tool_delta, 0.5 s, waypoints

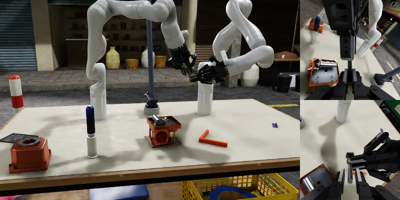R 167 171 1185, 39 82 42, 90 -24 -37, 21. L 211 212 1207, -92 34 21, 3 -47 88, 7. Camera 513, 0 25 97, 100 0 0

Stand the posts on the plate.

R500500500500500500479 L500500500500500500493
